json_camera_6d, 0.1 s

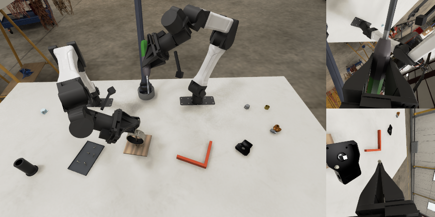R -98 48 617, 85 32 42, 53 -54 -65, 2. L -65 -167 668, -83 33 45, -50 -8 -86, 30. Camera 717, -3 -66 -75
{"right": {"position": [-0.098, 0.048, 0.617], "rotation": [-0.014, -0.775, 0.632, 0.529, -0.542, -0.653], "gripper": 0.002}, "left": {"position": [-0.065, -0.167, 0.668], "rotation": [0.251, 0.940, -0.231, -0.496, -0.080, -0.864], "gripper": 0.030}}

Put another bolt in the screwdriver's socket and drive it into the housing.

{"right": {"position": [-0.088, 0.037, 0.622], "rotation": [-0.025, -0.832, 0.554, 0.511, -0.487, -0.708], "gripper": 0.000}, "left": {"position": [-0.065, -0.167, 0.668], "rotation": [0.251, 0.940, -0.231, -0.496, -0.080, -0.865], "gripper": 0.020}}
